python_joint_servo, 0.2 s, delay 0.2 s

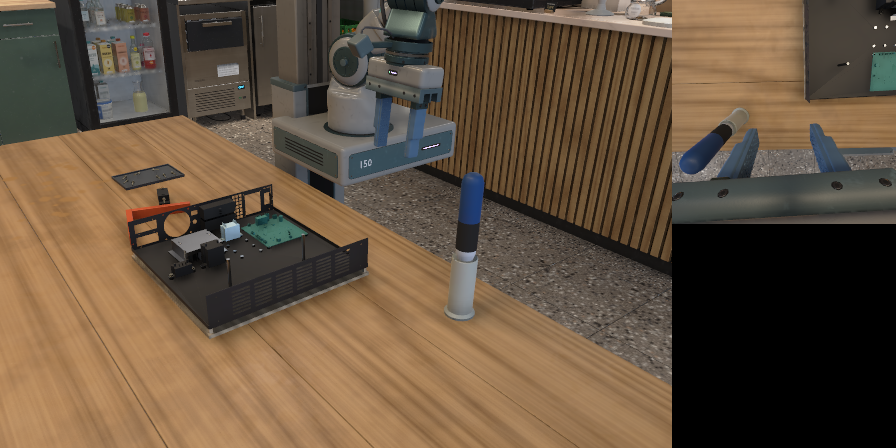R joints -19 48 -78 98 46 71 19, 492 -273 1016, 0 -10 -99, -100 -5 1, 55. Torso joints 501. Base. Camera 1146 -868 1304, -72 54 -43, 59 81 0
arm.servo_j([-0.338, 0.831, -1.359, 1.713, 0.796, 1.233, 0.332])
arm.gripper.move(0.055)
torso.move(0.501)
base.move(0.000, 0.000, 0.000)

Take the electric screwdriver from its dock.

arm.servo_j([-0.223, 0.886, -1.189, 1.383, 0.811, 1.388, 0.225])
arm.gripper.move(0.063)
